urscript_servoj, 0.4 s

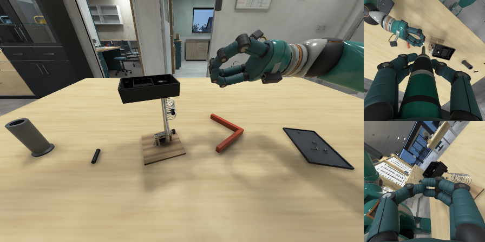R joints 43 44 -28 89 136 -65 59, 458 -57 224, -11 99 -4, 64 3 -77, 0, tips 0 -5 129, 12 4 130, -12 4 130. L joints 130 27 -78 63 117 -102 7, 461 -56 425, 0 0 -100, -51 86 1, 23, tips 0 20 144, 12 -21 146, -12 -20 146. Torso joints 468. Base. Head 0 35. Camera 196 0 274, 82 0 -58, 0 -100 0
servoj([0.7553, 0.7704, -0.4867, 1.5551, 2.3794, -1.1307, 1.0333]) # right
rq_move(255) # right
set_thumb([0.000, -0.005, 0.129]) # right
set_index([0.012, 0.004, 0.130]) # right
set_middle([-0.012, 0.004, 0.130]) # right
servoj([2.2686, 0.4773, -1.3584, 1.0966, 2.0413, -1.7764, 0.1221]) # left
rq_move(208) # left
set_thumb([0.000, 0.020, 0.144]) # left
set_index([0.012, -0.021, 0.146]) # left
set_middle([-0.012, -0.020, 0.146]) # left
set_torso([0.468])
set_base([0.000, 0.000, 0.0000])
set_head([0.0011, 0.6126])

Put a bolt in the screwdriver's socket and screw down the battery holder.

set_thumb([0.000, -0.004, 0.127]) # right
set_index([0.012, 0.003, 0.129]) # right
set_middle([-0.012, 0.002, 0.129]) # right
servoj([2.2346, 0.4779, -1.3480, 1.1231, 2.0125, -1.7591, 0.0213]) # left
rq_move(238) # left
set_thumb([0.000, -0.005, 0.133]) # left
set_index([0.012, 0.001, 0.137]) # left
set_middle([-0.012, -0.002, 0.139]) # left
set_base([0.000, 0.000, 0.0001])
